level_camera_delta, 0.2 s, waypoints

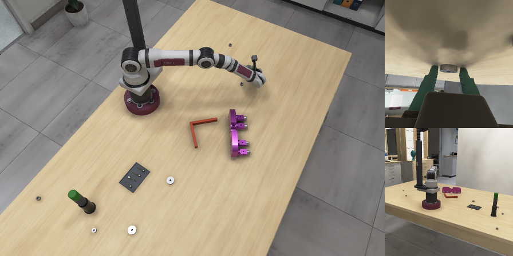R 299 1143 1024, 1 57 82, -100 0 1, 38. Camera 1158, 0 87 50, 100 0 0

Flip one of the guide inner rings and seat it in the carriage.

R500500500500500500467
